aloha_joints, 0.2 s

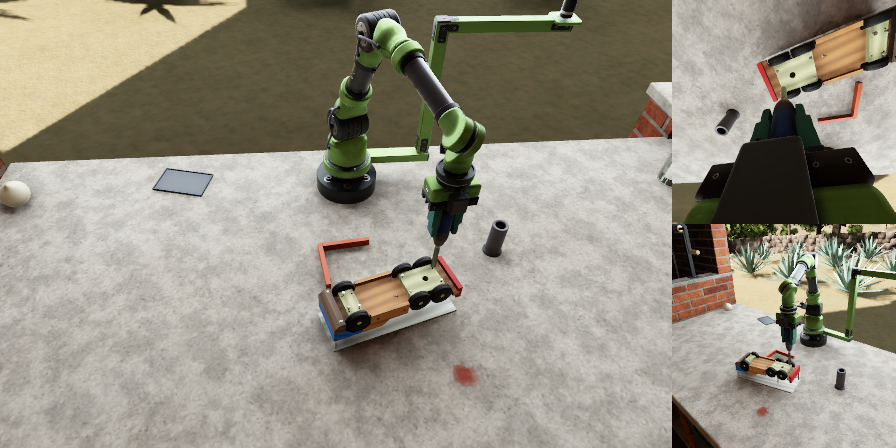R joints -21 18 1 88 -26 87 -11, 401 154 986, 1 0 -100, 12 -99 0, 32. Camera 1060 -115 1685, -70 6 -71, 7 100 1
[-0.361, 0.313, 0.010, 1.536, -0.452, 1.524, -0.195, 0.35]

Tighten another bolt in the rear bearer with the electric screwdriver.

[-0.360, 0.318, 0.011, 1.548, -0.444, 1.504, -0.187, 0.24]
